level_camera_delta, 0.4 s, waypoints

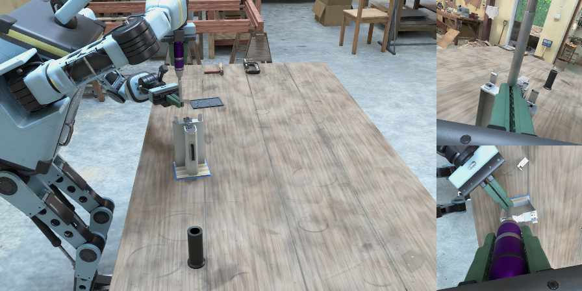R -136 454 1385, -1 100 0, 98 1 21, 32. L -143 610 1393, 61 6 -79, -79 0 -61, 3. Base. Camera 831, -1 49 87, 100 1 0

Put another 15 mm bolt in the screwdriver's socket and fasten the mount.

R500500500501500499468 L500500500500500500514 B500500500
